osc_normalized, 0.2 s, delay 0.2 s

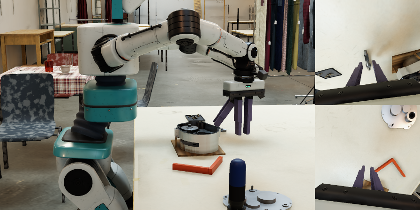R 481 -253 117, 0 -1 -100, -94 -33 1, 20. L 470 153 44, -54 7 -84, -12 -99 -1, 38. Base. Camera 140 -1693 519, 4 98 -21, 100 -4 -1

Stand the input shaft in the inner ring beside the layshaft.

[0.000, 0.000, 0.000, 0.000, 0.000, 0.000, 0.69, -0.030, 0.004, -0.057, 0.000, 0.000, 0.000, 0.50, 0.000, 0.000, 0.000]
